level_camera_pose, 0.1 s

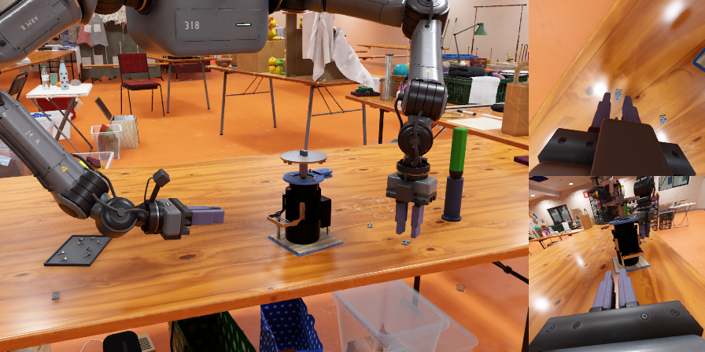R -105 391 1017, 88 15 45, 45 0 -89, 12. L 315 442 1052, 0 100 0, -78 0 62, 23. Base. Camera 1236, 0 29 96, 100 1 0
R474598504588515545545500411012 L579611513500600500422500562023 B500500500

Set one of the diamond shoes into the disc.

L578613513
